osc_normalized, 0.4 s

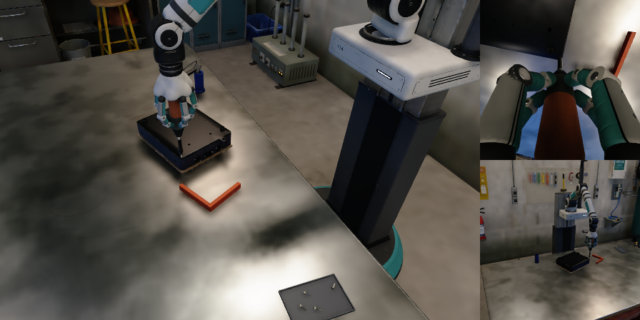R 666 -97 203, -2 -2 -100, 42 91 -2, 31, tips 0 -22 146, 21 -6 146, 13 20 146, -14 20 145, -22 -7 146. Base. Camera 874 729 773, -34 -68 -65, -90 43 2

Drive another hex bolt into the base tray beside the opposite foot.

[-0.003, -0.001, -0.035, 0.000, 0.000, 0.000, 0.80, 0.000, 0.000, 0.000, 0.000, 0.000, 0.000, 0.000, 0.000, 0.000, 0.000, 0.000, 0.000, 0.000, 0.000, 0.000, 0.000, 0.000, 0.000]
